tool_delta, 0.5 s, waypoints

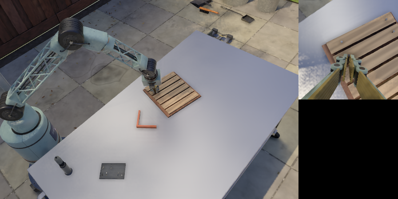R -100 1358 1169, 3 95 30, 100 -2 -2, 6. Base. Camera 1404, -8 78 62, 99 10 0

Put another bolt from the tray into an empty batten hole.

R501500500500500500515 B500500500
